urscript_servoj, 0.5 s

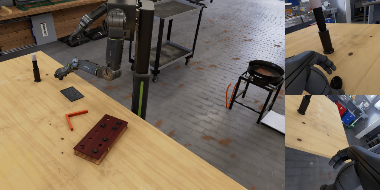R joints 10 77 -45 124 31 -41 47, 403 -293 902, 0 0 -100, 97 26 0, 42, tips 12 12 104, 20 67 105, 5 67 105, -8 34 55, -18 33 50. L joints -1 10 -37 94 -21 -45 79, 460 20 791, 23 -44 -87, -94 -34 -8, 42, tips 13 -12 104, 20 -66 105, 6 -67 105, -8 -34 55, -18 -33 50. Torso joints 817. Base. Camera 18 1646 1787, -7 -82 -57, -100 4 8
servoj([0.1769, 1.3403, -0.7858, 2.1571, 0.5335, -0.7131, 0.8250]) # right
rq_move(121) # right
set_thumb([0.012, 0.012, 0.104]) # right
set_index([0.020, 0.067, 0.105]) # right
set_middle([0.005, 0.067, 0.105]) # right
set_ring([-0.008, 0.034, 0.055]) # right
set_little([-0.018, 0.033, 0.050]) # right
servoj([-0.0100, 0.1772, -0.6418, 1.6444, -0.3624, -0.7769, 1.3763]) # left
rq_move(122) # left
set_thumb([0.013, -0.012, 0.104]) # left
set_index([0.020, -0.066, 0.105]) # left
set_middle([0.006, -0.067, 0.105]) # left
set_ring([-0.008, -0.034, 0.055]) # left
set_little([-0.018, -0.033, 0.050]) # left
set_torso([0.817])
set_base([0.000, 0.000, 0.0000])

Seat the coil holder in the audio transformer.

rq_move(122) # right
servoj([0.0018, 0.1618, -0.6472, 1.5691, -0.4157, -0.7348, 1.4391]) # left
set_ring([-0.008, -0.034, 0.054]) # left
set_little([-0.017, -0.032, 0.050]) # left
set_base([0.000, 0.000, -0.0002])
